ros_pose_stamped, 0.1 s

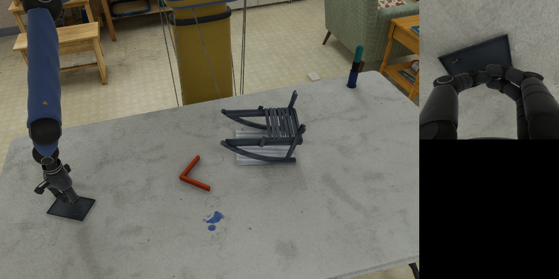R 793 -697 33, -13 -8 -99, -74 -66 15, 0, tips 0 -7 157, 15 3 158, -15 5 159. Base. Camera 1745 -294 1038, -74 11 -66, 21 98 -7
pose: {position: {x: 0.7926, y: -0.6968, z: 0.0328}, orientation: {x: 0.909, y: -0.409, z: -0.045, w: 0.063}}
gripper: {position: 0.0000}
thumb: {thumb_x: 0.0000, thumb_y: -0.0065, thumb_z: 0.1568}
index: {index_x: 0.0152, index_y: 0.0035, index_z: 0.1584}
middle: {middle_x: -0.0152, middle_y: 0.0050, middle_z: 0.1593}
base: {forward: 0.0000, left: 0.0000, turn_left: 0.000}

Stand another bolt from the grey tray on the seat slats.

pose: {position: {x: 0.7871, y: -0.6493, z: 0.0518}, orientation: {x: 0.906, y: -0.417, z: -0.047, w: 0.056}}
thumb: {thumb_x: 0.0000, thumb_y: -0.0038, thumb_z: 0.1550}
index: {index_x: 0.0152, index_y: 0.0026, index_z: 0.1577}
middle: {middle_x: -0.0152, middle_y: 0.0016, middle_z: 0.1575}
